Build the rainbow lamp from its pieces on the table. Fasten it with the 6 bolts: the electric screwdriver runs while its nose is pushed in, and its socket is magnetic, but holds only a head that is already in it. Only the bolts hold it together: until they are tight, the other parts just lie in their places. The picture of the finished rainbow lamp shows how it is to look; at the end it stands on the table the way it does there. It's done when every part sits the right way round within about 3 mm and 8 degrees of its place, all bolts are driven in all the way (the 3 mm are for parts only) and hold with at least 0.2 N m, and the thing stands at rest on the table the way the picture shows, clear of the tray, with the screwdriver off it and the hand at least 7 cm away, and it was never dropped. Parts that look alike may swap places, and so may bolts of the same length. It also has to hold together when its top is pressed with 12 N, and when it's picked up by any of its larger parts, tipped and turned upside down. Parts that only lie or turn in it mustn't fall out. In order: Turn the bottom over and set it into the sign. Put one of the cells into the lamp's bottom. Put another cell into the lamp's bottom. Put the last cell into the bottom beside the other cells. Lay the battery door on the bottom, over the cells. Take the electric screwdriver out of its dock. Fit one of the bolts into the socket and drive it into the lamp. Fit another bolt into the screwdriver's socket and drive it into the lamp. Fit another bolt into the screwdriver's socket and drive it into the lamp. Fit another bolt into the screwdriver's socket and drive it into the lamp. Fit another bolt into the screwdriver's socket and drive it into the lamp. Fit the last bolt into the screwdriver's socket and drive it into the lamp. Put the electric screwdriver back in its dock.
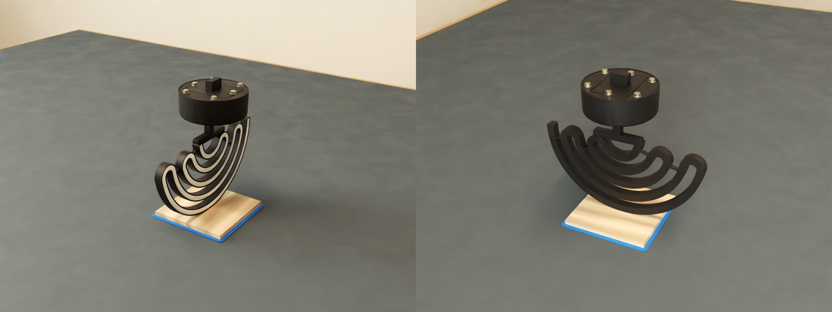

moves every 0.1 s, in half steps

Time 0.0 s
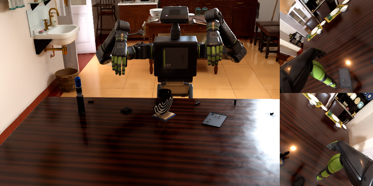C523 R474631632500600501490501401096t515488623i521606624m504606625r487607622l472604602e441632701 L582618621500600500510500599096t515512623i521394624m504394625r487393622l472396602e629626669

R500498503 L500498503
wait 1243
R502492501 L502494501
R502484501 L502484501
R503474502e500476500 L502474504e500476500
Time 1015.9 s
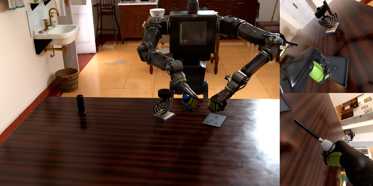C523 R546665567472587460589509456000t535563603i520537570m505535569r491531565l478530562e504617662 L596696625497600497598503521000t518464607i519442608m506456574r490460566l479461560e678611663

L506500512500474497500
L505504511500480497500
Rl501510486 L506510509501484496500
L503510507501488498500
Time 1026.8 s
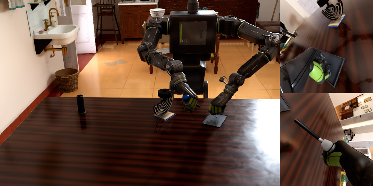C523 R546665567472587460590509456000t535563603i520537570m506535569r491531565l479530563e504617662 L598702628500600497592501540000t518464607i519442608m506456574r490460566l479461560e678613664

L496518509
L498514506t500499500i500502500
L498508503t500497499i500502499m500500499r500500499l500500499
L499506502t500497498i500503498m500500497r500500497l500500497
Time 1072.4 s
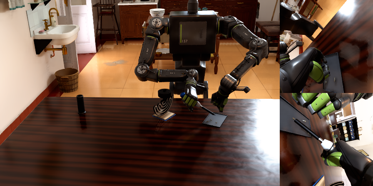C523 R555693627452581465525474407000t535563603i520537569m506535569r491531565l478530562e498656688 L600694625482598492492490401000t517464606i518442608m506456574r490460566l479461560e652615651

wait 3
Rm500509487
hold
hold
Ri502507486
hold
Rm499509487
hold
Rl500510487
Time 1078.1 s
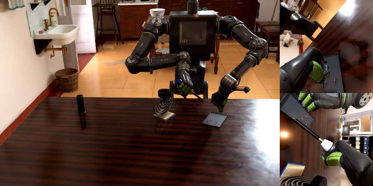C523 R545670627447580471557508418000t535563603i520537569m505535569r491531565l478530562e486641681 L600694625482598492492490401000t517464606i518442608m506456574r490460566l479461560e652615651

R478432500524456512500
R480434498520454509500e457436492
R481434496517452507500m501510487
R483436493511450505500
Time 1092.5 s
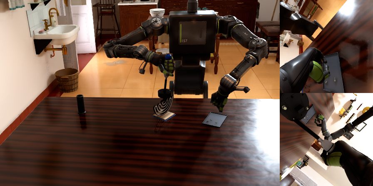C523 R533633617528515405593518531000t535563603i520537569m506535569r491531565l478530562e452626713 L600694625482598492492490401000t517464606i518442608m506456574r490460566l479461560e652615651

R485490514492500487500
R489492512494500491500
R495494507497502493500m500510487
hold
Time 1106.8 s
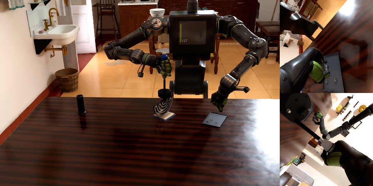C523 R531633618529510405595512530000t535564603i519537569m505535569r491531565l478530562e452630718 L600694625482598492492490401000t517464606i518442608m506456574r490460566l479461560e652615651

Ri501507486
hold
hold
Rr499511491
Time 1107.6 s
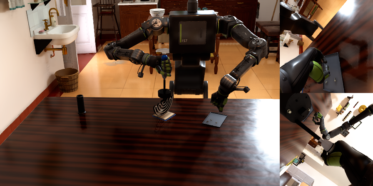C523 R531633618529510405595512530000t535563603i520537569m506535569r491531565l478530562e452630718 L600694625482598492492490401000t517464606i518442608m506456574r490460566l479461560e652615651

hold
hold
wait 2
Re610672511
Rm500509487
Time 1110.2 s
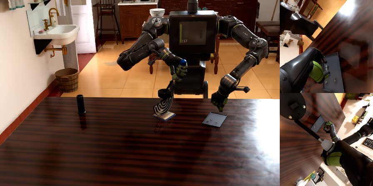C523 R545640609517547413583540538000t535563603i520537569m505536570r491531564l478530562e474638688 L600694625482598492492490401000t517464606i518442608m506456574r490460566l479461560e652615651

Rm501509486
R500496503
hold
Rm500509486
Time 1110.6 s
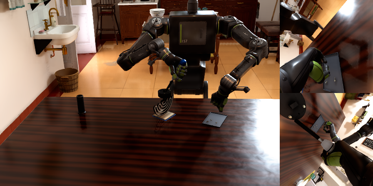C523 R545639608517547413583540538000t535563603i520537570m506535569r491531564l478530562e474638688 L600694625482598492492490401000t517464606i518442608m506456574r490460566l479461560e652615651

R500496503502500501500
hold
Rl501510486
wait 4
Ri501507487r498511491
hold
hold
Rm499509486
hold
hold
hold
Rr499511491l500509487
hold
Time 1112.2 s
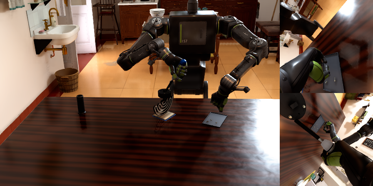C523 R545639608517547413583540538000t535563603i520537570m505535569r491531564l479530562e474638688 L600694625482598492492490401000t517464606i518442608m506456574r490460566l479461560e652615651

Rm500509486
hold
hold
hold
hold
Ri501507486
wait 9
Ri501508487
hold
hold
hold
hold
hold
Rm501509486
hold
hold
Rm500509486
hold
Ri501508488
Rl500509486
hold
hold
hold
hold
hold
hold
Ri500508488r499510490
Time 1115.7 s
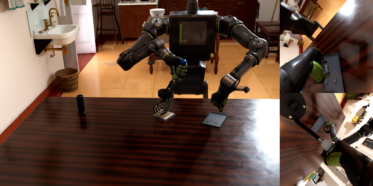C523 R545639608517547413583540538000t535563603i520537569m506536569r491531565l478530562e474638688 L600694625482598492492490401000t517464606i518442608m506456574r490460566l479461560e652615651

hold
Rm499509486
hold
hold
hold
Ri501507487
Rm500509486
hold
hold
Ri501507487r499511491
Rl501510486
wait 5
Rm500509486
Ri501507486
hold
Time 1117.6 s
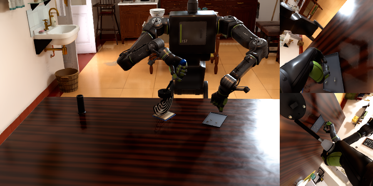C523 R545639608517547413583540538000t535564602i520537570m505535569r491531564l479530562e474638688 L600694625482598492492490401000t517464606i518442608m506456574r490460566l479461560e652615651

hold
hold
hold
Rl500509487
hold
Rr498510491
hold
hold
hold
hold
hold
Rl500509486
Ri501508487
Rr499510491
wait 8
Ri501508488
hold
hold
Rm501509486
hold
hold
Rm500509486r499510490
hold
hold
hold
hold
hold
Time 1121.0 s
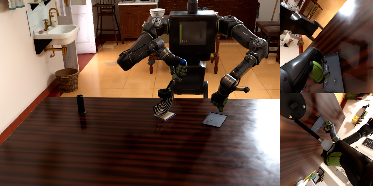C523 R545639608517547413583540538000t535563603i520537569m505536569r491531564l478530562e474638688 L600694625482598492492490401000t517464606i518442608m506456574r490460566l479461560e652615651

hold
hold
hold
hold
hold
hold
Rm499509486
hold
hold
hold
Rm500509486r499511491
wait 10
Rr499510490
hold
hold
hold
hold
hold
Rm501509486
hold
hold
Rm500509486
hold
hold
hold
hold
hold
hold
Rl501509485
hold
Rr498510491
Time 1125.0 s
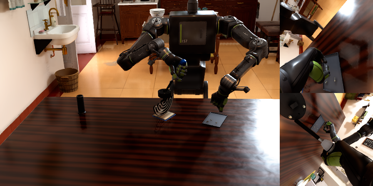C523 R545639608517547413583540538000t535563603i520537569m506535569r491531564l479530562e474638688 L600694625482598492492490401000t517464606i518442608m506456574r490460566l479461560e652615651

Rl500509486
hold
Rm499509486
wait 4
Rr499511491
Ri500507487
Rm500509486
hold
Ri501507487
hold
hold
hold
Rl501510487
hold
hold
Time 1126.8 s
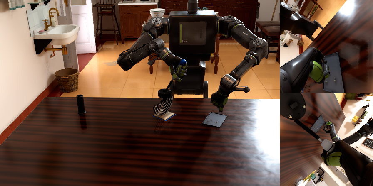C523 R545639608517547413583540538000t535564603i520537569m505535569r491531565l479530562e474638688 L600694625482598492492490401000t517464606i518442608m506456574r490460566l479461560e652615651

hold
hold
hold
hold
Rl500509486
Rm501509486
Ri501507487
hold
hold
Rm500509486
hold
hold
hold
hold
hold
hold
hold
hold
Rm499509486
hold
hold
hold
Rr499510491
Rm500509486
hold
hold
hold
hold
Rl500509486
hold
hold
hold
hold
Rr499510490
hold
hold
hold
Rm501509486
hold
hold
Rm500509486
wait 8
Rr499510491
hold
hold
hold
Rm499509486
hold
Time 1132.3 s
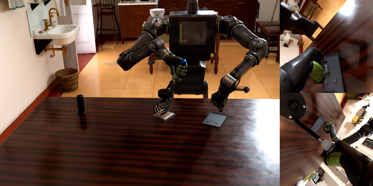C523 R545639608517547413583540538000t535563603i520536569m505536569r491531564l478530562e474638688 L600694625482598492492490401000t517464606i518442608m506456574r490460566l479461560e652615651

R503488500
R503474495503504500500
R502456490506508499500i501508488m500509486
R499440484507512497500
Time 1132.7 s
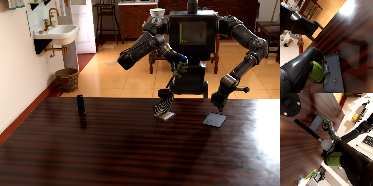C523 R545633606514549414585538536000t535563603i520537569m505536569r491531565l478530562e475635685 L600694625482598492492490401000t517464606i518442608m506456574r490460566l479461560e652615651

R494426481509518494500
R489412478512524494500
R488404475515528493500
R492402473516530491500
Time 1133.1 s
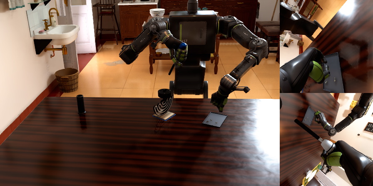C523 R542614600501556417593531522000t535563603i520537569m505536569r491531565l478530562e479624676 L600694625482598492492490401000t517464606i518442608m506456574r490460566l479461560e652615651

R503408471516532491500
R516414467517536490500
R530432465517538490500
R541458465517538490500
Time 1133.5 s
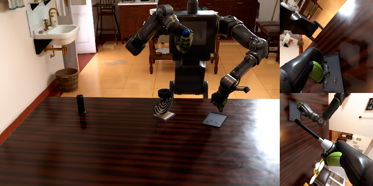C523 R546599593484567427598522499000t535563603i520537569m505536569r491531564l478530562e489609666 L600694625482598492492490401000t517464606i518442608m506456574r490460566l479461560e652615651

R549492468518536491500
R549522471517534490500r498510491
R543552476514532490500
R533576484513530492500
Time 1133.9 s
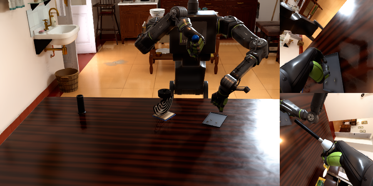C523 R556607587473577443596516476000t535563603i520537569m505536569r491531565l478530562e502605661 L600694625482598492492490401000t517464606i518442608m506456574r490460566l479461560e652615651

R521590490513528492500
R512594496513526492500
R506594499510524492500m501509486
R503594502510522492500 L499496502500498500500
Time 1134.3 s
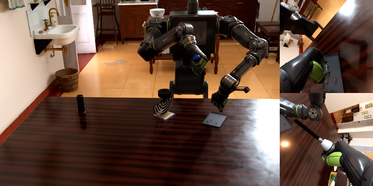C523 R558629585467583456590514459000t535563603i520537569m506536569r491531565l478530562e505616662 L600694625482598492493490401000t517464606i518442608m506456574r490460566l479461560e652615651

R504594505509518494500r499510491 L499496502500494500500
R504594505508514496500 L500498500500486500500
R507594505505512496500m500509486 L498496499500476500500t500496500i501505500
R509596501504508498500 L497494498500466500500
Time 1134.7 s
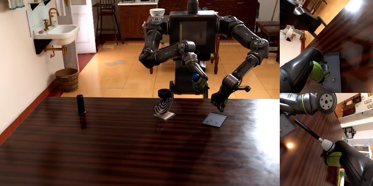C523 R559651586465587465585514450000t535563603i520537569m506536569r491531565l478530562e506627665 L600694625484598490507490401000t517462606i519444608m506456574r490460566l479461560e654615652

R510596500 L497494498500458500500t500496500i501505500
R510596500 L496494495500452500500t500497500i500504499e524496507
R509594501 L495494494498448499500t500497500i500503500
R505594503 L495492494497446500500t500499498i500503498
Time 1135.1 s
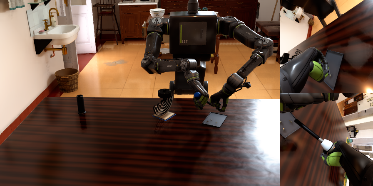C523 R561673585465587465585515449000t535563603i520537569m506536569r491531565l478530562e509637669 L599693623489598484543490410000t517459607i519447609m506456574r490460566l479461560e660615654

R505588503 L495492494499446502500t501490493i502511493m500500498r500499498l500500498
R507578505 L495494494500448500500t503482487i504518486m500500497r500500497l500500497
R505562506 L494496491500452500500t504476482i505522481m500500497l501500497e519494508
R504546505r499510491 L494498491499460502500m500500497r500500497l501499497
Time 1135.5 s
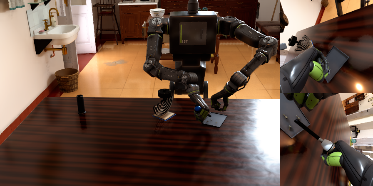C523 R563690586465587465585515449000t535563603i520537569m506536569r491531565l478530562e512644673 L598693620496598481574490433000t517458605i520449607m506456571r490460563l479461557e666614657

R501530506 L492500490499470502500i505521482m500500497r500500497
R499514504 L493504493500480500500t505477483m500500497l500500498
R498504503i500508488 L495504494500490500500m500500497r500500497l500500498
L495504497500496500500m500500497l500500498
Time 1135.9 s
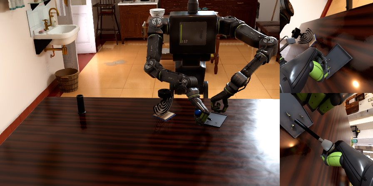C523 R563694586465587465585514449000t535563603i520537569m506536569r491531565l478530562e513645674 L597694618498598481582490443000t517458606i519449607m507456568r490460560l479460554e667615657

R499496504500500497500 L496504499m500500497r500499497l500499498
Li505521482m500500497l500499498
Ri501508488m499509486 Lm500500497
Lt505478483m500499498r499499499l500499499
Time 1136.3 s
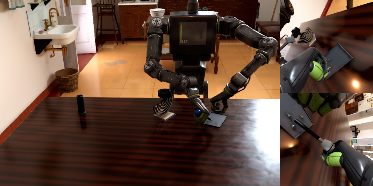C523 R563694586465587465585513449000t535563603i520537569m505536570r491531565l478530562e513646674 L597695618498598481582490444000t517458606i519449607m507456564r490459557l479459552e667615657

Ll500499499
Rm500509486 Lm500499499r499499499
Lr500499499
Lr500499499
hold
hold
Lr500499500
hold
hold
hold
hold
hold
hold
Rl501509486
hold
hold
Rm501509486
hold
Ri501508488
Rm500509486
hold
Rr499510490
Rl500509486
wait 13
Rm499509486
hold
Rr499511491
hold
Rm500509486
hold
hold
hold
hold
hold
hold
hold
hold
hold
hold
hold
hold
Rm501509486r499510490
hold
hold
hold
Rm500509486
hold
hold
hold
hold
hold
hold
hold
hold
hold
hold
Rm499509486
Rr498510491
hold
hold
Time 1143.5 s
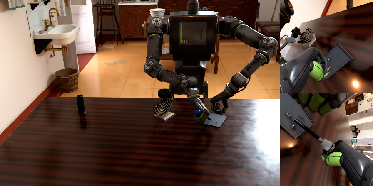C523 R563694586465587465585513449000t535563603i520537569m505536570r491531564l478530562e513646674 L597695618498598481582490444000t517458606i519449607m507455563r490457556l478458551e667615657

hold
Rm500509486
hold
Rr499510491
Ri502508489
hold
hold
hold
Ri501508488
hold
hold
Rm501509486
Rr499510491
hold
hold
hold
hold
Ri500508488m500509486
hold
hold
hold
hold
Ri501508488
hold
hold
Rm499509486
hold
hold
hold
hold
hold
Rm500509486
hold
hold
hold
hold
hold
Rr500510491
hold
Rm501509486
hold
hold
Rr499510490
Rl501509486
hold
Rr498510491
Rm500509485
hold
hold
hold
hold
hold
Rm499509486l500509486
Ri501507487
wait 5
Rm500509486
R499500504500498497500
R503504507496496495500
R504506508496496492500i501508488
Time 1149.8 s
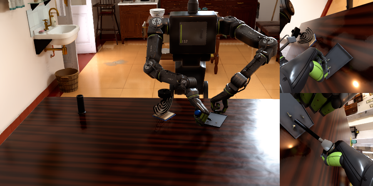C523 R564695587467587463586512451000t535563603i520536569m505535569r491531564l478530562e512647675 L597695618498598481582490444000t517458606i519449607m507455563r490457556l478458551e667615657

R504506508496496492500
R501506508496496495500r499510491
R501502506
R500500503m501509486
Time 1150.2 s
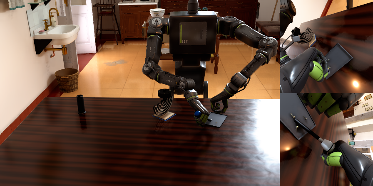C523 R565697587471587460588507452000t535563603i520536569m505535569r491531564l478530562e511649677 L597695618498598481582490444000t517458606i519449607m507455563r490457556l478458551e667615657

R500500503
R498500503
hold
hold
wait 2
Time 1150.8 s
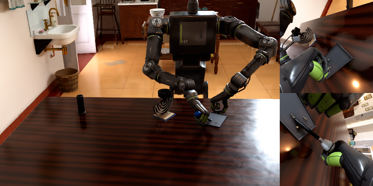C523 R565697588472588461588507452000t535563603i520536569m506535569r491531564l478530562e511649677 L597695618498598481582490444000t517458606i519449607m507455563r490457556l478458551e667615657

Rm500509486
hold
hold
hold
hold
hold
hold
Rm499509486
hold
hold
hold
hold
hold
hold
Rm500509486
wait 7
Rm501509486
hold
hold
hold
hold
hold
hold
Rm500509486r500510491
hold
hold
hold
hold
Rr499510490
Rm499509485
hold
Rr498510491
hold
hold
hold
hold
Ri500508489m500509486
L494502505
L484520513500502500500
L476536520
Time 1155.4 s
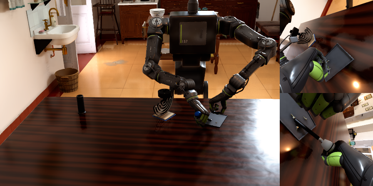C523 R565697588472588461588507452000t535563603i519537569m505535569r491531564l478530562e511649677 L595698619498598481582490443000t517458606i519449607m507455563r490457556l478458551e665616657

L480540515e476520496
L485534507
R499496504i501508489 L492522501
R501496508497502500500 L496512502
